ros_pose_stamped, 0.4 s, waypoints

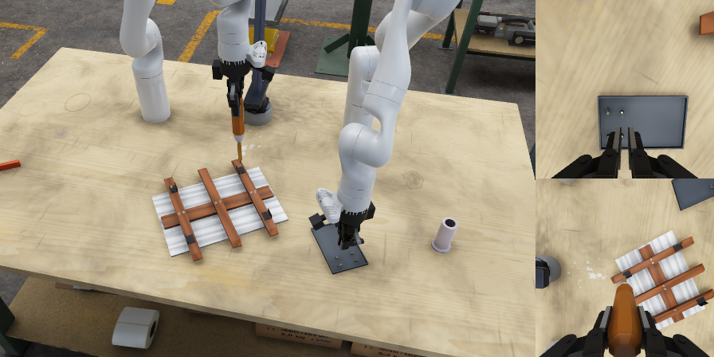R 277 16 256, 0 0 -100, 99 12 0, 30. L 506 335 70, -1 -2 -100, -87 -50 2, 8. Camera 1254 307 1014, -69 -15 -71, -21 98 0
right_pose: {position: {x: 0.2768, y: 0.0161, z: 0.2558}, orientation: {x: -0.663, y: -0.749, z: -0.003, w: 0.000}}
right_gripper: {position: 0.0305}
left_pose: {position: {x: 0.5061, y: 0.3353, z: 0.0703}, orientation: {x: 0.865, y: -0.501, z: 0.002, w: 0.012}}
left_gripper: {position: 0.0080}

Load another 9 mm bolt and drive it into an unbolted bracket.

right_pose: {position: {x: 0.2758, y: 0.0162, z: 0.2531}, orientation: {x: -0.663, y: -0.749, z: -0.002, w: 0.000}}
right_gripper: {position: 0.0000}
left_pose: {position: {x: 0.5085, y: 0.3359, z: 0.0493}, orientation: {x: 0.870, y: -0.493, z: 0.002, w: 0.000}}
left_gripper: {position: 0.0090}
